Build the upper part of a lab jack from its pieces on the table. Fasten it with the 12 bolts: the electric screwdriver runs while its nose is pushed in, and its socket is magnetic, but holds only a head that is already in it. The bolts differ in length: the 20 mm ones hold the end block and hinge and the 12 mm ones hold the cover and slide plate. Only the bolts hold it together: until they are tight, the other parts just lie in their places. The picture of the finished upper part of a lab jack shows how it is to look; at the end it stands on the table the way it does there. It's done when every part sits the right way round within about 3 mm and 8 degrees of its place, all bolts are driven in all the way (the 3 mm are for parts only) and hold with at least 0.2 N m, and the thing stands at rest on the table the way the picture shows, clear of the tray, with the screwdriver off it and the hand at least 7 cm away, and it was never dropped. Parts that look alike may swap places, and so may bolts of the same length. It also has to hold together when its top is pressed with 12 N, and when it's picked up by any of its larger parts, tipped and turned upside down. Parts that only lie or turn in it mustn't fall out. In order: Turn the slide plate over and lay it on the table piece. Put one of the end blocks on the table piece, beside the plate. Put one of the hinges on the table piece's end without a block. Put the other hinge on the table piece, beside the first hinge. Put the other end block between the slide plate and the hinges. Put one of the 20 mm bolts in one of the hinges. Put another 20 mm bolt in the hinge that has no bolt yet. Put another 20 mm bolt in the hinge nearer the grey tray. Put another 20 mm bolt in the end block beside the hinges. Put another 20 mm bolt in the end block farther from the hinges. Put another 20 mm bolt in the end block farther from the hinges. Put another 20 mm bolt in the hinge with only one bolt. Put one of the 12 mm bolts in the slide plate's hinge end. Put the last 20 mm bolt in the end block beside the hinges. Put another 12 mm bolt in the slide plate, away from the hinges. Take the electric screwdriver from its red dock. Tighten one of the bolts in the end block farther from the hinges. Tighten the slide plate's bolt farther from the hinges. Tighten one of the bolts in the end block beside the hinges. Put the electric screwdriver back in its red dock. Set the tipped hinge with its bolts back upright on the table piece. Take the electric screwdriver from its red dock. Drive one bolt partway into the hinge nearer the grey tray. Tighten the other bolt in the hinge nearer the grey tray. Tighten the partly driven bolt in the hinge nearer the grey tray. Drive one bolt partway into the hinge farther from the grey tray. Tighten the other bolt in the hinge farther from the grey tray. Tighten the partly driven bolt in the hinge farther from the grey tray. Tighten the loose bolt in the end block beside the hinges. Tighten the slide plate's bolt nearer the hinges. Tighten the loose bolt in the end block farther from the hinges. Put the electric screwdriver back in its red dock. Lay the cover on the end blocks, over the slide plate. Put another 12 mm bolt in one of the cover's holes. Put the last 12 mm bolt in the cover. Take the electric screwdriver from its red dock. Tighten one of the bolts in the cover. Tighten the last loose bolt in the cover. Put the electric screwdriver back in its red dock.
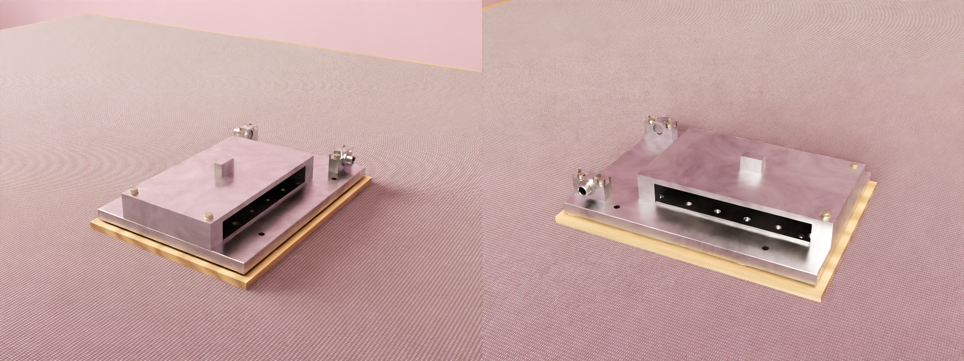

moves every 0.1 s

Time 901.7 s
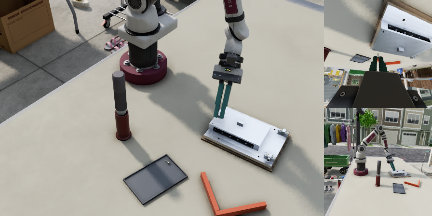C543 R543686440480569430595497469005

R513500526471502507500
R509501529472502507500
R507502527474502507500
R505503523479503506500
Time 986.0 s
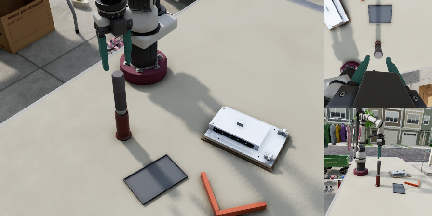C543 R471640438500600499415499448049

hold
hold
hold
hold
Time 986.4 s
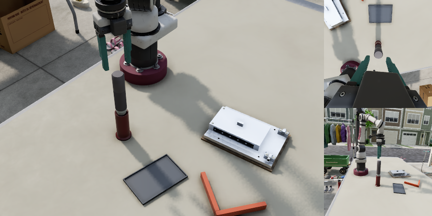C543 R471640438500600499415500448049

hold
hold
hold
hold
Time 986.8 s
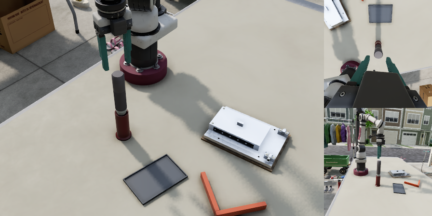C543 R471640438500600499415500448049

done
